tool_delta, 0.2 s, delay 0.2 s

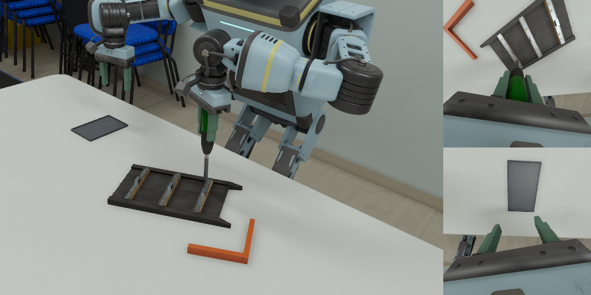R -280 560 1318, 0 100 0, -92 0 39, 70. L 6 520 968, 0 100 0, -53 0 85, 31. Base. Camera 1461, 4 50 87, 100 -8 0

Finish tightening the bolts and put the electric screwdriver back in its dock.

R500500500 L494499505500500500469
